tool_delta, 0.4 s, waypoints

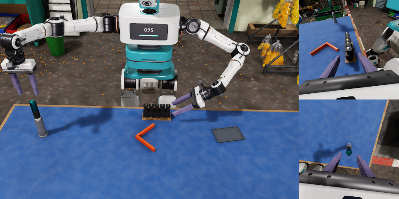R -551 794 1012, 0 100 1, -100 0 2, 64. L 148 1010 1152, -84 55 1, 2 1 100, 76. Base. Camera 1082, 1 64 77, 100 -1 0

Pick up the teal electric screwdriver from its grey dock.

R496500559500501522484 L500500531500500500480 B500500500
